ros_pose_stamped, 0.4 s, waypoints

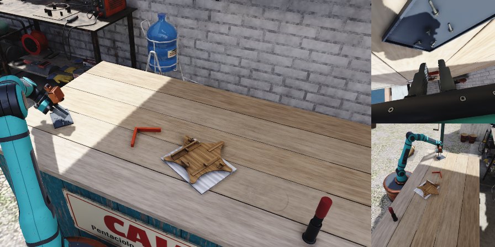R 635 399 812, 24 -72 -65, 95 32 0, 20. Base. Camera -267 -667 1732, 73 32 -61, 41 -91 2
pose: {position: {x: 0.6349, y: 0.3986, z: 0.8119}, orientation: {x: 0.530, y: 0.739, z: -0.244, w: 0.336}}
gripper: {position: 0.0201}
base: {forward: 0.0000, left: 0.0000, turn_left: 0.000}

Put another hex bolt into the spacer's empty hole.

pose: {position: {x: 0.6254, y: 0.4530, z: 0.7922}, orientation: {x: 0.501, y: 0.734, z: -0.263, w: 0.376}}
